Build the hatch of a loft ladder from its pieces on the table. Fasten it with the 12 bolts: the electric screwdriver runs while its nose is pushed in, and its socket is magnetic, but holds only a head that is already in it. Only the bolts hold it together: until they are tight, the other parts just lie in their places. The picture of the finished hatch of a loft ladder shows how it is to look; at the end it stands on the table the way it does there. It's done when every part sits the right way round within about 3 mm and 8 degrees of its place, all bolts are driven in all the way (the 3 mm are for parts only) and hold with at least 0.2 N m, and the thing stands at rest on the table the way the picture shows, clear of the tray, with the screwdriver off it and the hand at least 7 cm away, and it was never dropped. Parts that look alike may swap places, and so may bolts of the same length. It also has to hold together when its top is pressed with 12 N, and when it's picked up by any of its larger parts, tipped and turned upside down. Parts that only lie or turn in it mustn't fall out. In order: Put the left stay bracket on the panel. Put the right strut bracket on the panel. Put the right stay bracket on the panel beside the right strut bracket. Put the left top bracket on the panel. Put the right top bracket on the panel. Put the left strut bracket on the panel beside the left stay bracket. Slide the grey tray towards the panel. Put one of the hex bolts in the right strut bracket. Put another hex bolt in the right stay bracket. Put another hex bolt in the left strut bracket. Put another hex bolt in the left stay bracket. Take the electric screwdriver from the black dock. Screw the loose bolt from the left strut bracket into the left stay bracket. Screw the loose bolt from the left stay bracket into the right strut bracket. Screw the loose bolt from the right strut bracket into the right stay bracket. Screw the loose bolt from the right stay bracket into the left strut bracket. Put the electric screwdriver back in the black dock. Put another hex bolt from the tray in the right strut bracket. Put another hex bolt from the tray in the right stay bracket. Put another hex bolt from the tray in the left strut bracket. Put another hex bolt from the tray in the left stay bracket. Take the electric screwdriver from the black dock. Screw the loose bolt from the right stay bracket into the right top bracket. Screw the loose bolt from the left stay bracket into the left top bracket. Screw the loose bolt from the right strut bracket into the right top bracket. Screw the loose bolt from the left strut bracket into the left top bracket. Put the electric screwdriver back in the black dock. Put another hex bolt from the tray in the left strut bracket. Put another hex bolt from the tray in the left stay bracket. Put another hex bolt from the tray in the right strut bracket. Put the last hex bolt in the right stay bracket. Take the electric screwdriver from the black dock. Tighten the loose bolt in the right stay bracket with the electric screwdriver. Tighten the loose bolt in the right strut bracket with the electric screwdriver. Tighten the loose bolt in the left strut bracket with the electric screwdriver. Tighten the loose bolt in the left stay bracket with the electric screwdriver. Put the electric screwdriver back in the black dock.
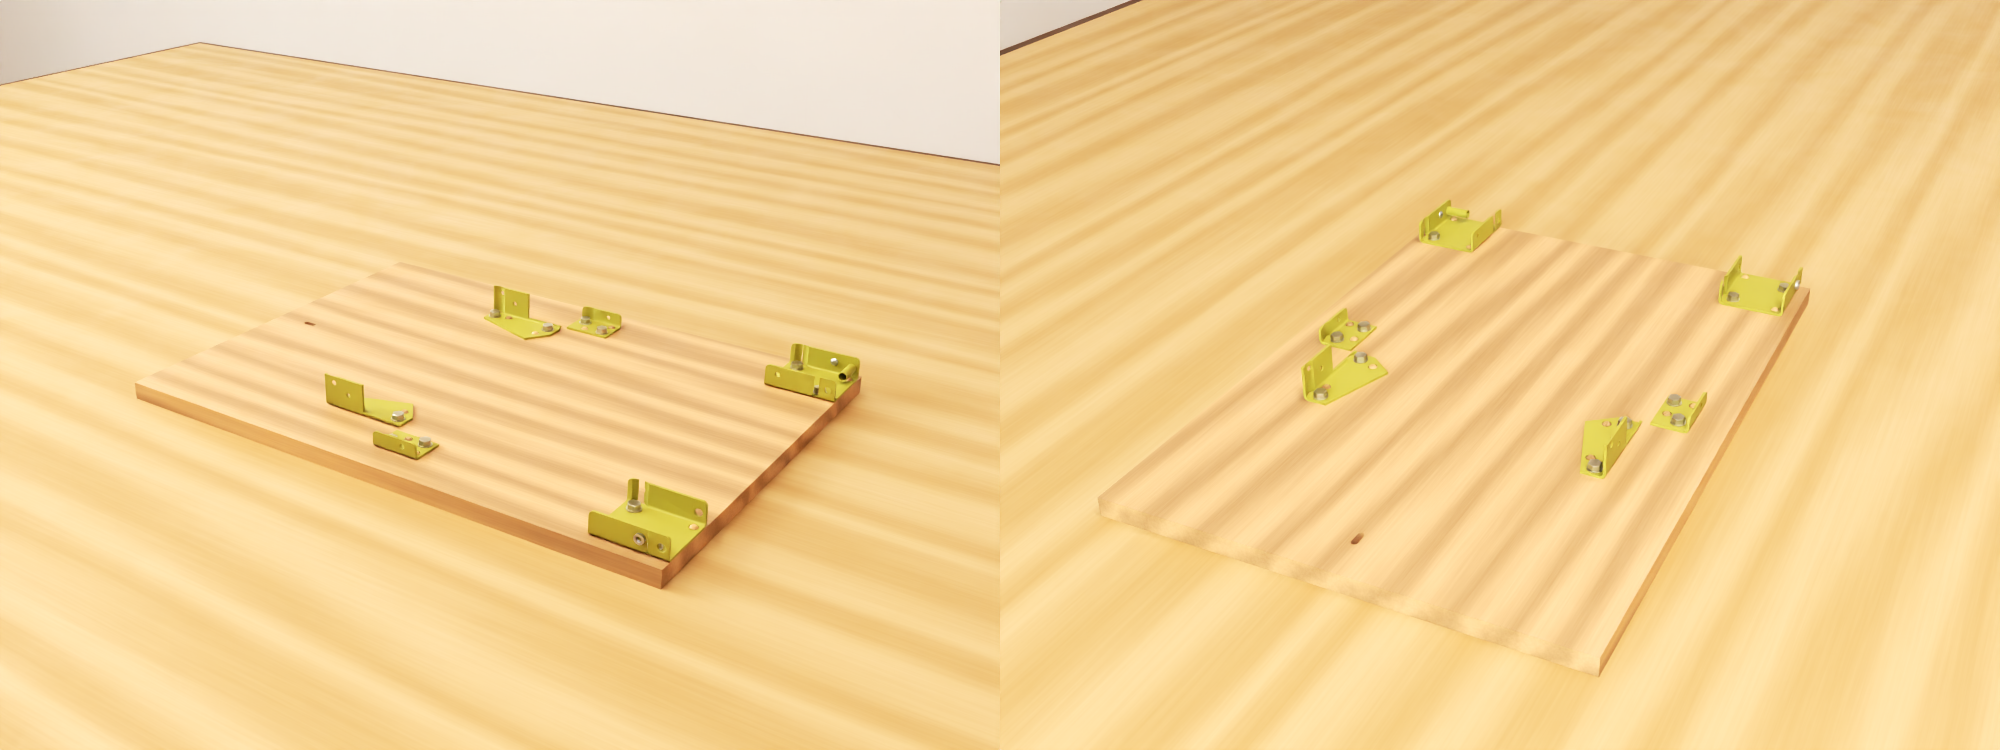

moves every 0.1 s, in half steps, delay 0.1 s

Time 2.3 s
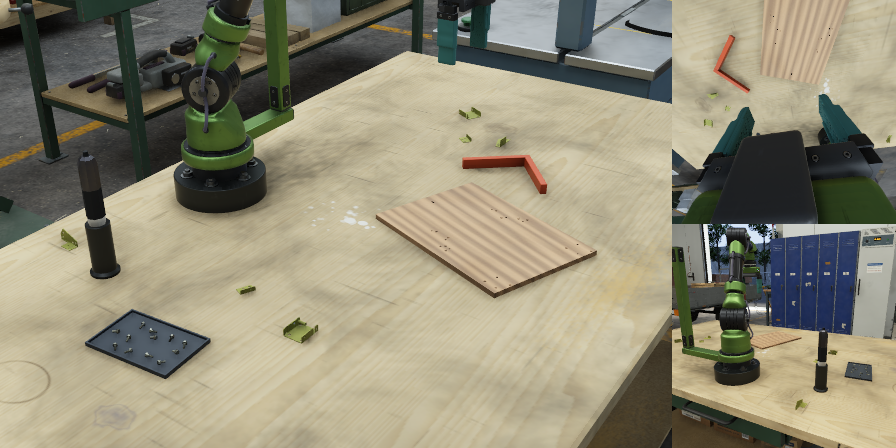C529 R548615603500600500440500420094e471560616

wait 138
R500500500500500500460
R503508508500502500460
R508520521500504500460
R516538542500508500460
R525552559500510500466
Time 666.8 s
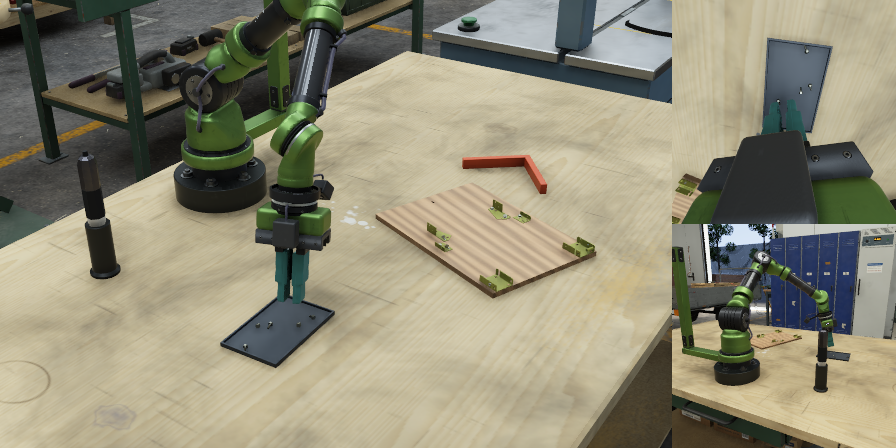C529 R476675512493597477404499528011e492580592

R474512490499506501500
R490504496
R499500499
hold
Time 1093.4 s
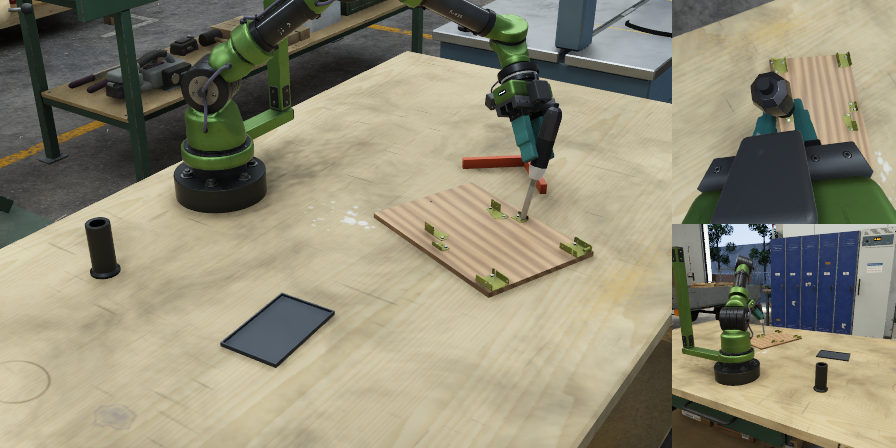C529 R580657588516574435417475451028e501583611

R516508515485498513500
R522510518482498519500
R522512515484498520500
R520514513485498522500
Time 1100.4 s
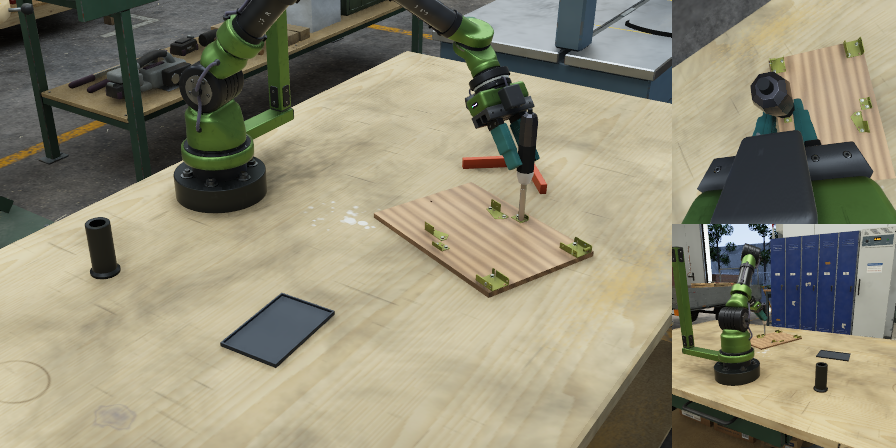C529 R573657584533577445414501449028e488572603

R501510499
hold
R501508501
hold
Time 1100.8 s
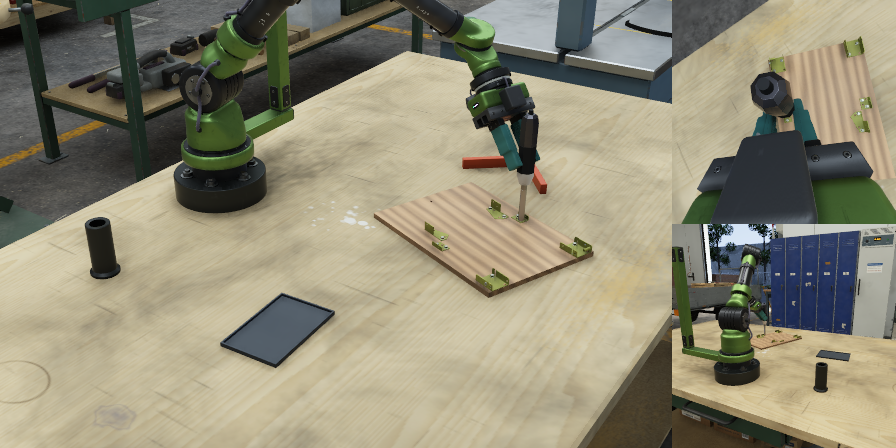C529 R573657584533577445414501449028e489573603

R499508501
hold
hold
R499510499
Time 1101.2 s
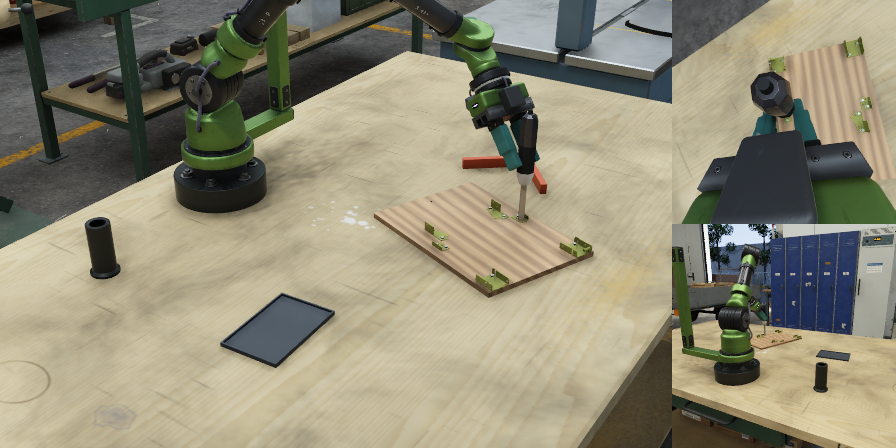C529 R573657584533577445414501449028e489573603

hold
hold
R501508499
hold
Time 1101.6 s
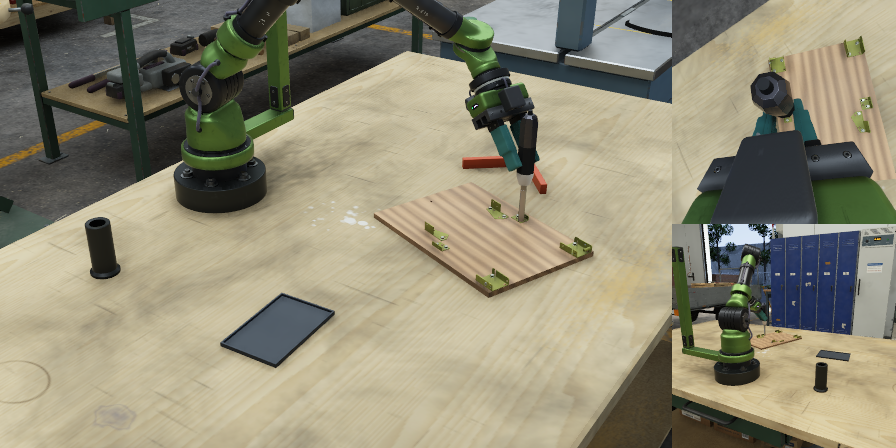C529 R573657584533577445414501449028e488573603

R500508500
hold
hold
R500510500
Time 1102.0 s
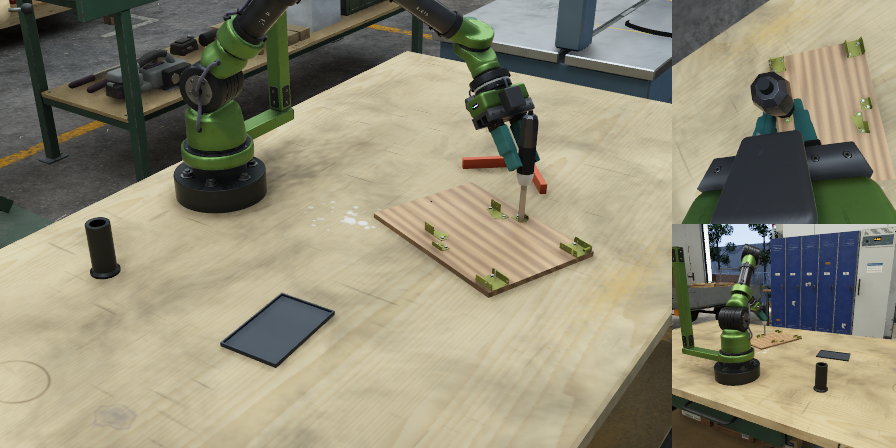C529 R573657584533577445414501449028e488573603

hold
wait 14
R501508499
R501504499
R500500500
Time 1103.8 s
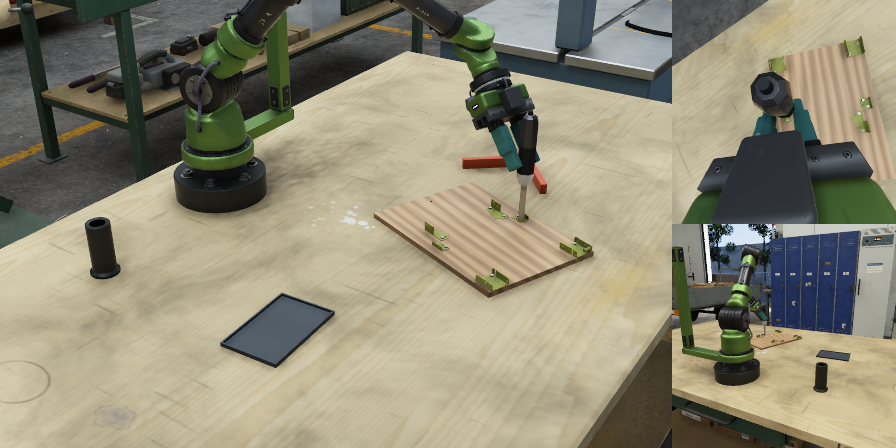C529 R573658584533577445414500449028e489573603

R500500500
R500500500
hold
hold
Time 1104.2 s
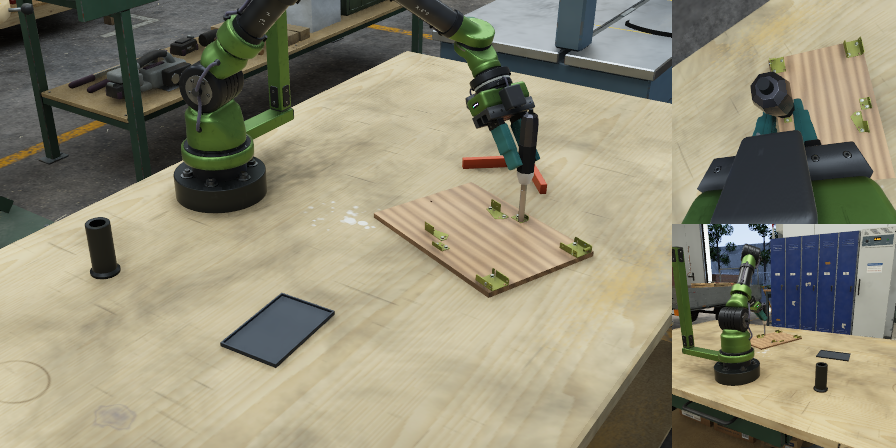C529 R573657584533577445414501449028e488573603

hold
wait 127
R499500499501500496500
R493502496504500490500
R487502493508500483500
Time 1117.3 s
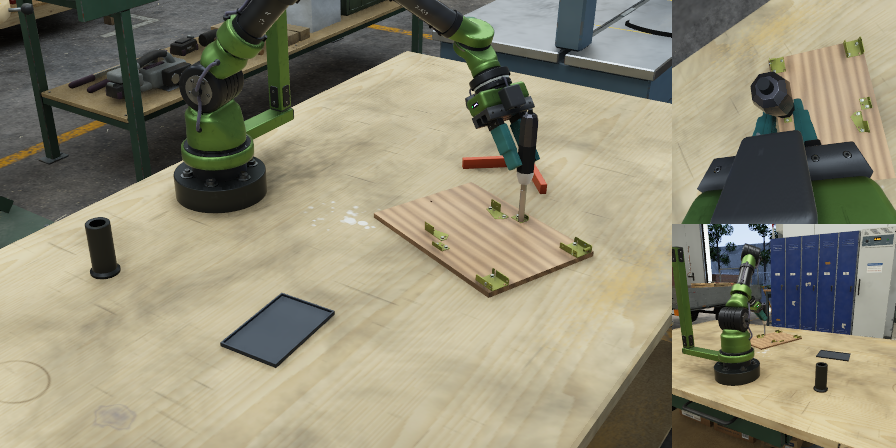C529 R573657584534577445414502449028e488572603

R480504489511500477500
R477506489512500473500e463480487
R476508488513500471500
R476510488512502473500
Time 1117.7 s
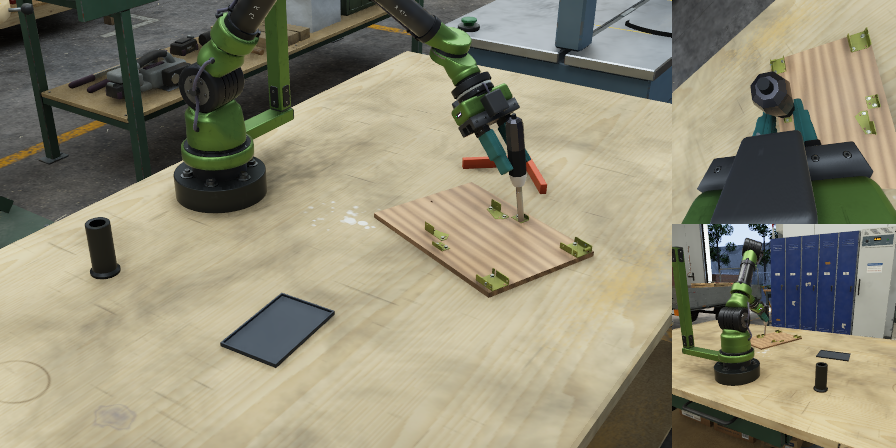C529 R569658582547574451416520449028e481568601

R477510489510502474500
R480508492509502481500
R487506496507500490500
R493502499
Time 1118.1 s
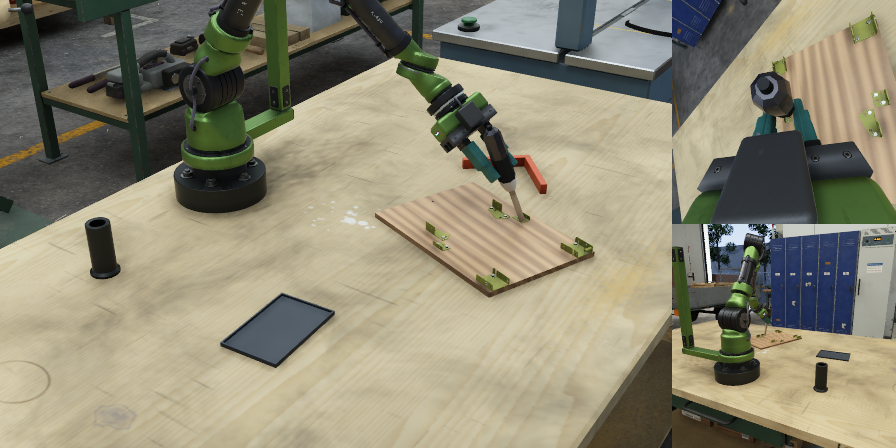C529 R564659580561566457422541452028e475565600

R496498499501500501500
R497494500500500503500
R499490501
R503482500497500506500
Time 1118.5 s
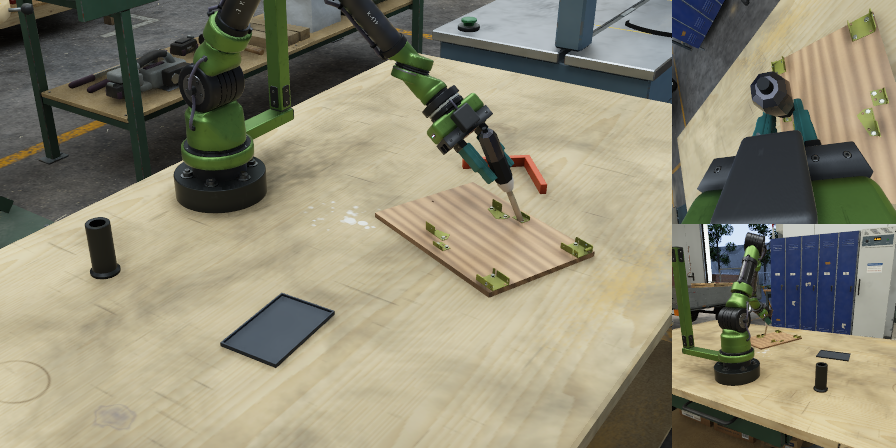C529 R563659580562566458422542453028e474564600

R506478500493500513500
R503474500493502513500
R496474496499506507500
R485462486502510504500
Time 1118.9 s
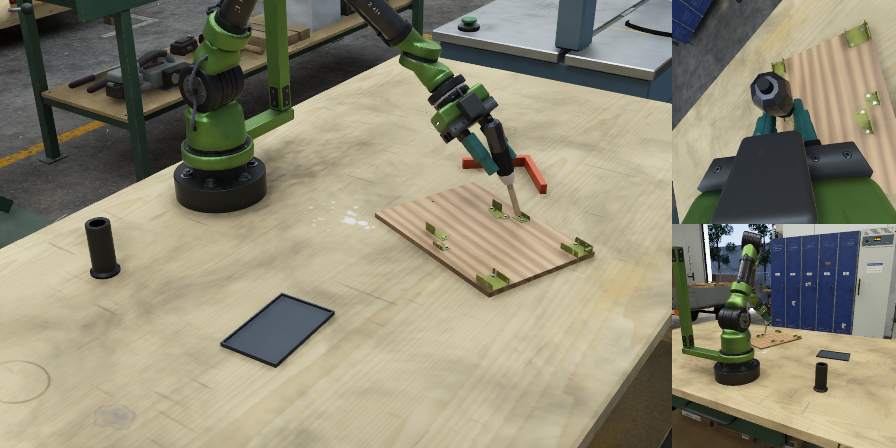C529 R563655580556570455419534452028e473563603

R475436474502516504500
R465420467504522504500
R461416466506524505500
R453426462506528508500
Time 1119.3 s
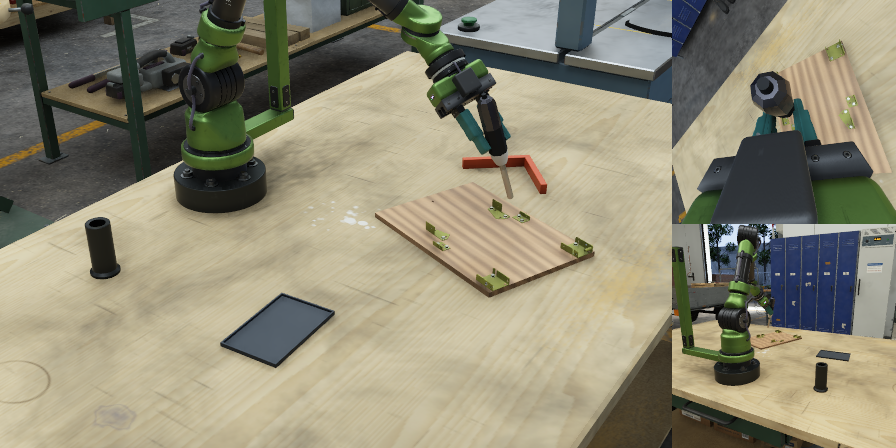C529 R558642575548573451413533463028e465559606

R444448461507532510500
R431470457507538510500
R421484453509542511500
R416492452509546511500
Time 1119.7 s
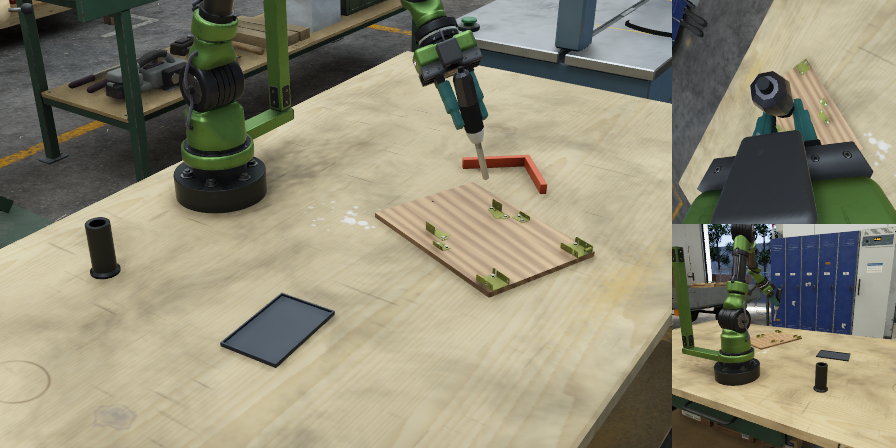C529 R546631567531578446405528487028e457556611

R416494452509546511500
R415496453507546512500
R412498459507546512500
R412498462507546510500
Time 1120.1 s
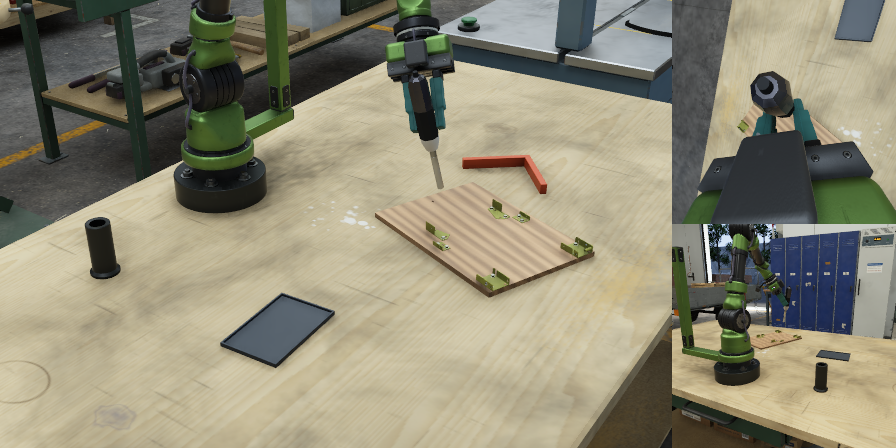C529 R527630556505584446404519521028e455556611

R411498460507546510500
R412498456506544511500
R418498447505540510500
R423500439504536507500
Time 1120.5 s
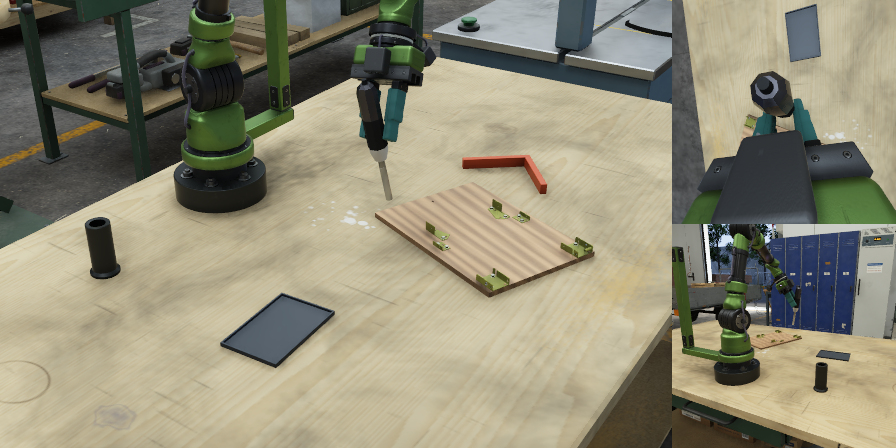C529 R508629548481587454416510553028e454556610

R428502430504532507500
R431500427504532507500
R428500430502532507500
R427500434502532507500
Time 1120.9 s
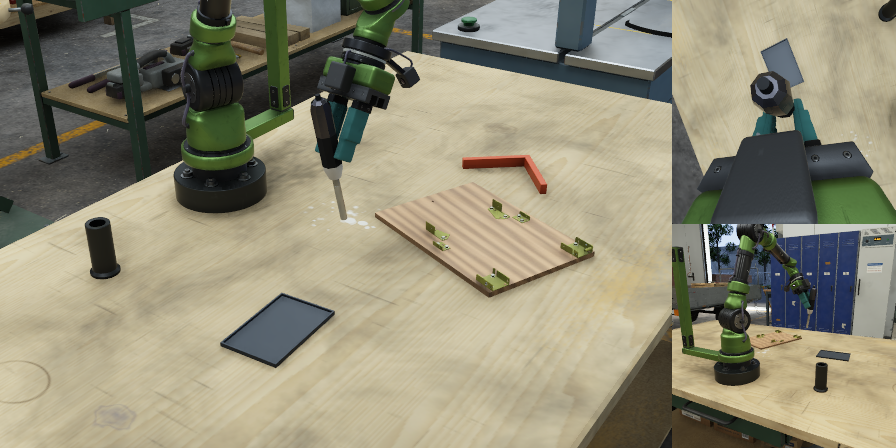C529 R492630533466587464433504574028e455557603

R427500443503534506500
R422498457503536506500e497514459
R416498479503540508500
R408498496503544508500
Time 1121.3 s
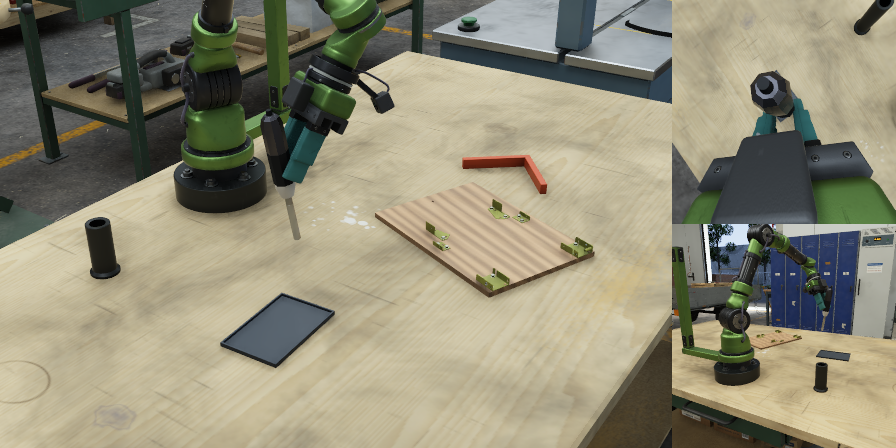C529 R475630521454586477454499589028e456560594

R404496503503546508500
R403496510503548508500
R404496520502548507500
R403498527502550507500
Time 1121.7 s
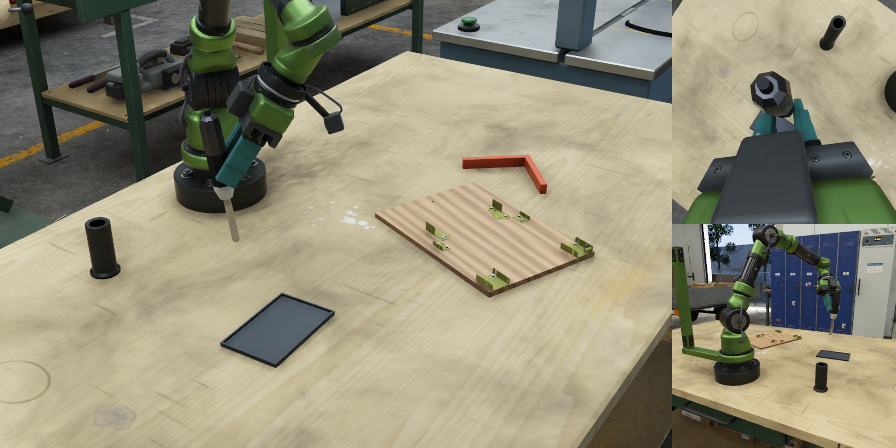C529 R454629521445583497488495599028e453561591

R403500530502550507500
R408500534502552507500
R412500541502552507500
R415498547502552507500
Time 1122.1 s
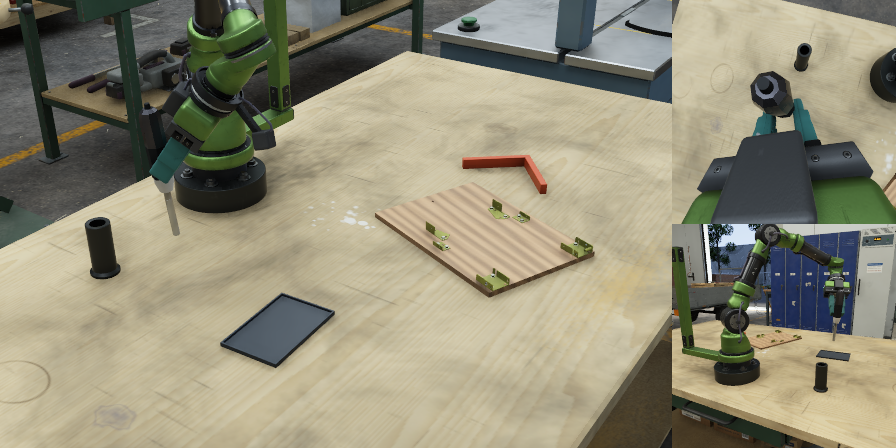C529 R433629528444581520526494596028e449561589

R417496554499554507500
R420498559499556507500
R426500565499556507500
R434504564499550504500
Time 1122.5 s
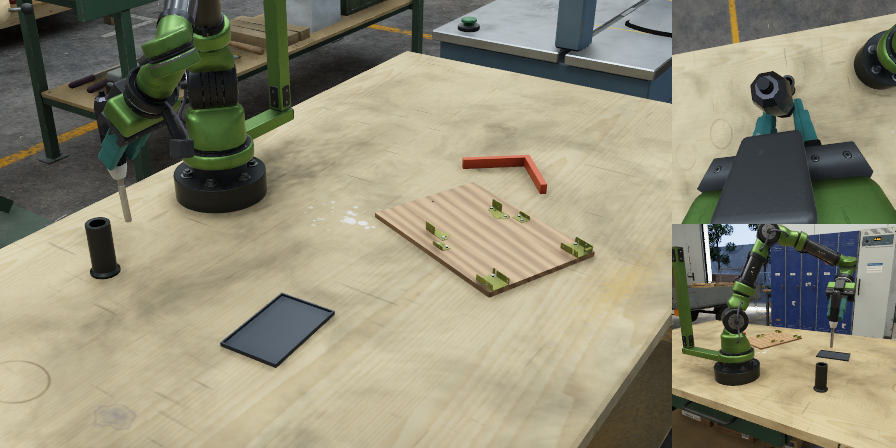C529 R415629540454578542563496577028e445561590

R447504557499544504500e473496511
R463504542499532504500
R482502522500518503500
R493500507
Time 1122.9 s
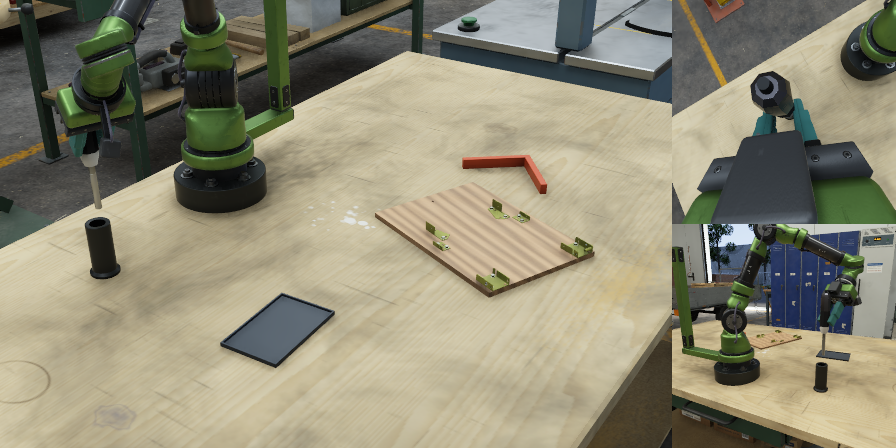C529 R403631552467578554585500552028e440560592

hold
hold
hold
hold
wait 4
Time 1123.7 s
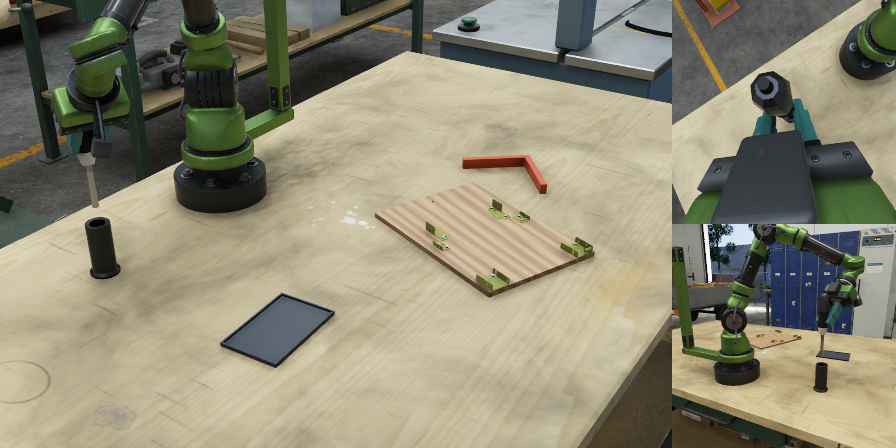C529 R402631553468577555586500550028e439560592

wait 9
R500502500
R499506499
R497512500
R500516500
R500520500
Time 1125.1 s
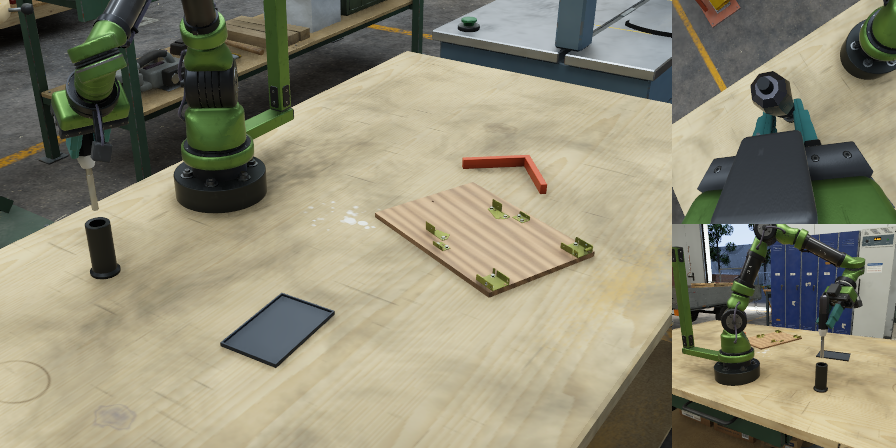C529 R402632553468577555586500550028e439560591

R500526497
R500532497
R500538500
R500542500e508510480
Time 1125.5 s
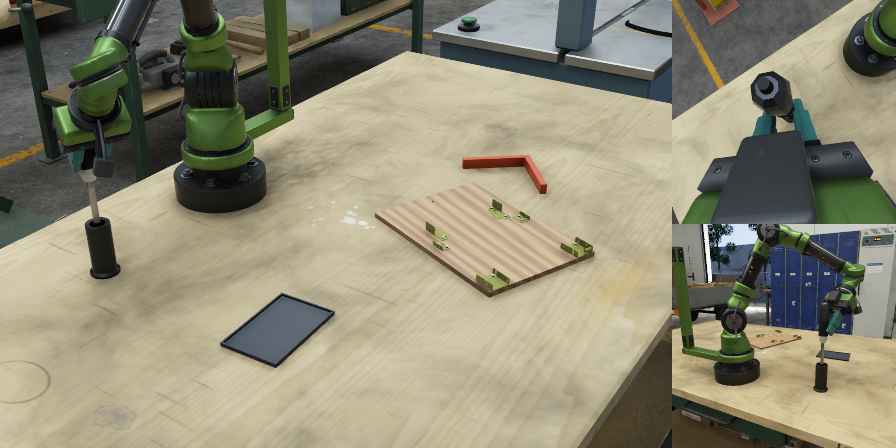C529 R402638552468577555586500550028e439561589

R499544499
R499544499
R499540501
R500534500
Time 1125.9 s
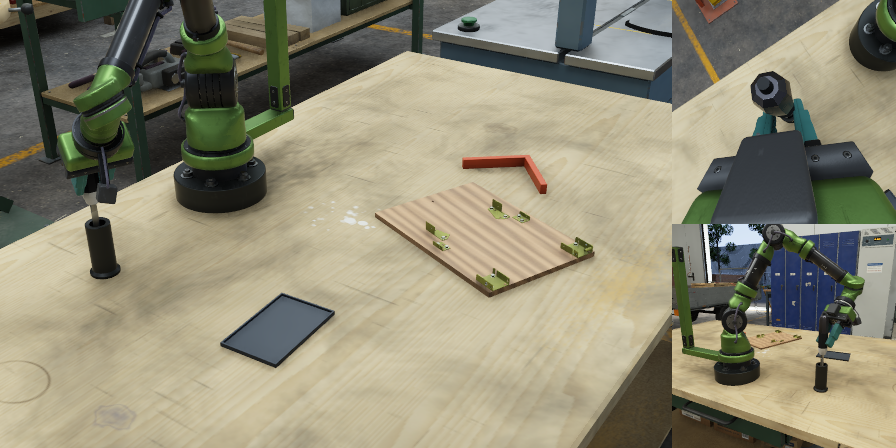C529 R402648552468577555586500550028e440563584

R501528501
R503522500
R501518499
R501514499
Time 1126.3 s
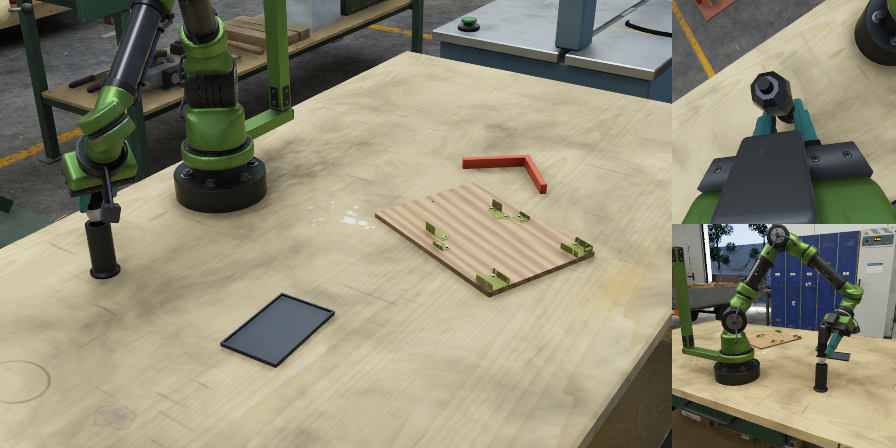C529 R402655553468577555587500550028e440565581

R500510500
R500506500
R500504500
R499504501
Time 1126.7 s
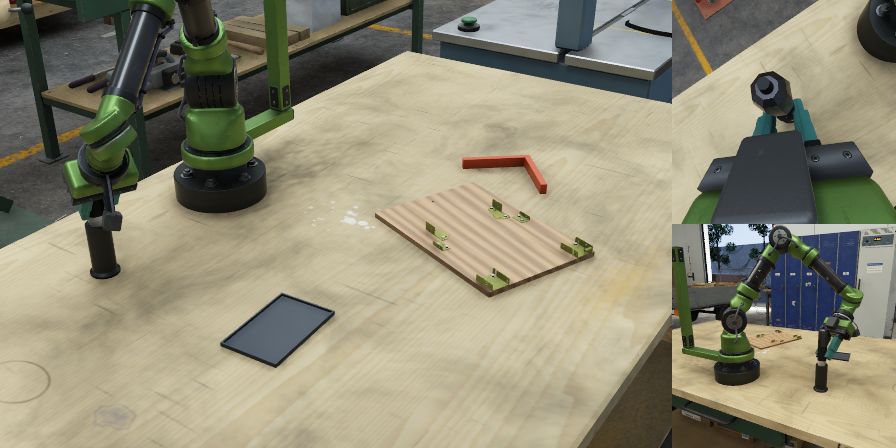C529 R402658552468577555587500550028e440566580

hold
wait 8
R497502503500500500522
hold
hold
